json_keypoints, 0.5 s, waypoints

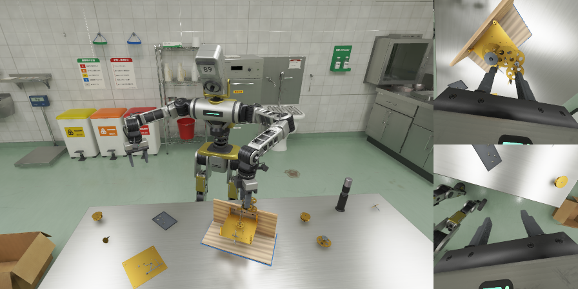R 430 -299 1038, -1 0 -100, 77 -64 -1, 63. L 559 287 1037, 2 -1 -100, 84 54 1, 42. Base. Camera 1284 409 1650, -85 -28 -44, -31 95 0
{"right": {"points": [430.6, -299.1, 1158.1, 397.8, -271.9, 1038.5, 461.4, -325.3, 1037.7]}, "left": {"points": [556.6, 288.5, 1157.2, 585.2, 304.1, 1037.5, 532.8, 270.3, 1036.8]}, "base": [0.0, 0.0, 0.000]}

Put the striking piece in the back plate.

{"right": {"points": [430.4, -299.4, 1157.9, 397.5, -272.2, 1038.3, 461.1, -325.7, 1037.5]}, "left": {"points": [556.2, 294.1, 1095.4, 580.4, 307.4, 975.7, 536.7, 278.6, 975.1]}}
